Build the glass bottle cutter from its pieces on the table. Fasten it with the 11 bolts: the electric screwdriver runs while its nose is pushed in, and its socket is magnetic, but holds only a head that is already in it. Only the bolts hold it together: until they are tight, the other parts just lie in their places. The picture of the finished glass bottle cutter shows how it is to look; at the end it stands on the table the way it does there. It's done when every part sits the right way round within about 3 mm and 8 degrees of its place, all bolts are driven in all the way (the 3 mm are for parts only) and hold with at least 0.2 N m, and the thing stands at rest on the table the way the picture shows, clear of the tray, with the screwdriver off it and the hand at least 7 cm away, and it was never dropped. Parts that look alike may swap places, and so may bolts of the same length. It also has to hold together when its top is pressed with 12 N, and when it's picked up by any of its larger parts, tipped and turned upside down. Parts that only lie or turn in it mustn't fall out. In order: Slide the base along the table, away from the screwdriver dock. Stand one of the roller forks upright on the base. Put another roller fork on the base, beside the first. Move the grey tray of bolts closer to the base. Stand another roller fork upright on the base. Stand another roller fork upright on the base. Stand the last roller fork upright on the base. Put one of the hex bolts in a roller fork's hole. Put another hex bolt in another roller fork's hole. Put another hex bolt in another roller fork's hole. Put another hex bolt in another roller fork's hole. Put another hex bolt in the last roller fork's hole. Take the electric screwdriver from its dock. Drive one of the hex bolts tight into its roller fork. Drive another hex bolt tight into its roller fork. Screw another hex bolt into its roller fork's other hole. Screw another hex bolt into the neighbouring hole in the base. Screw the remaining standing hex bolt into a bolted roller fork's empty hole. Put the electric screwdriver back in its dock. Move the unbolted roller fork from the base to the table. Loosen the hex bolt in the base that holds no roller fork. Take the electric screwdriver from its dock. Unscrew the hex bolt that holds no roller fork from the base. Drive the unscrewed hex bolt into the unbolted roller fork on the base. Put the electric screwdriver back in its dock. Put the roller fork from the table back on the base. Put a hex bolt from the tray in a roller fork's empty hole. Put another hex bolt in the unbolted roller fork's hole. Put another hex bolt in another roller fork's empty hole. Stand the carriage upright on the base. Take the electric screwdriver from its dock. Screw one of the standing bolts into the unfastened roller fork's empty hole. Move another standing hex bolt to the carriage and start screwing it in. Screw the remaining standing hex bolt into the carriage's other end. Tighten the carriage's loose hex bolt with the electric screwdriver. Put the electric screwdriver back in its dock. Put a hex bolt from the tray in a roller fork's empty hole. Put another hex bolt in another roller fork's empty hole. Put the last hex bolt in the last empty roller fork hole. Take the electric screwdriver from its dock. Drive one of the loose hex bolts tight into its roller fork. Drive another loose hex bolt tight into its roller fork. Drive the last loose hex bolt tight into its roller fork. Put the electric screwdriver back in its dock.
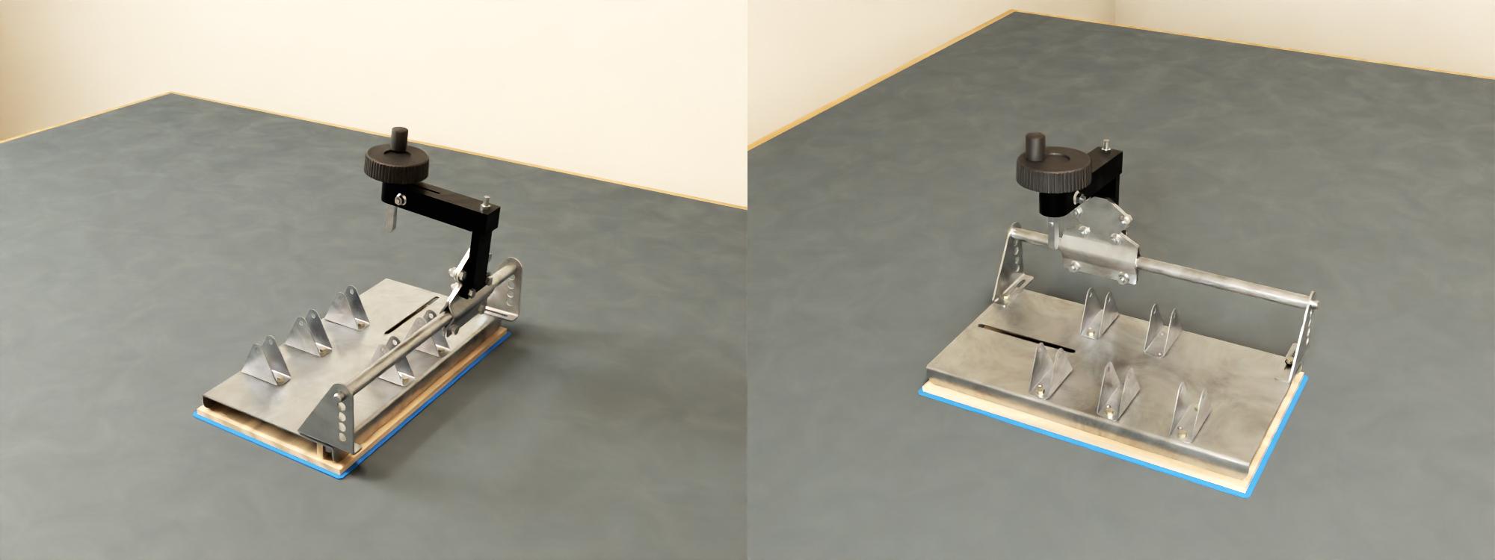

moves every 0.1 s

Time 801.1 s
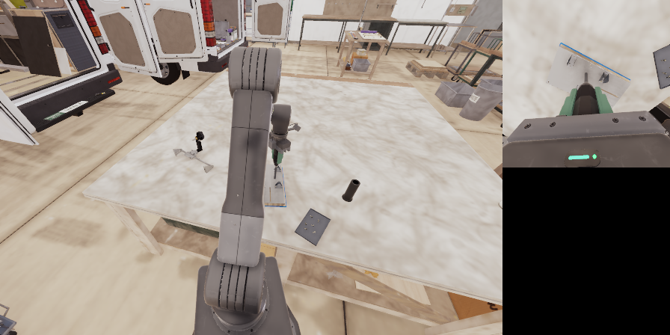C543 R529649420501600500549499413032e501534352

hold
hold
hold
hold
